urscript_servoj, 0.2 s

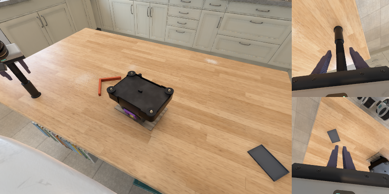R joints 75 67 -47 123 93 -105 33, 406 -288 288, 24 9 -97, -35 94 0, 16. L joints 63 91 -72 67 72 -61 51, 374 813 148, 19 46 -87, -93 38 0, 66. Torso joints 354. Base. Head 25 47. Camera 143 34 562, 62 29 -73, 42 -91 0
servoj([1.3172, 1.1752, -0.8281, 2.1527, 1.6193, -1.8313, 0.5799]) # right
rq_move(224) # right
servoj([1.0934, 1.5908, -1.2623, 1.1609, 1.2486, -1.0580, 0.8854]) # left
rq_move(124) # left
set_torso([0.354])
set_base([0.000, 0.000, 0.0000])
set_head([0.4347, 0.8206])

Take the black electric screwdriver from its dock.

servoj([1.0923, 1.5657, -1.2598, 1.1101, 1.2502, -1.0436, 0.8592]) # left
set_base([0.000, 0.000, 0.0002])
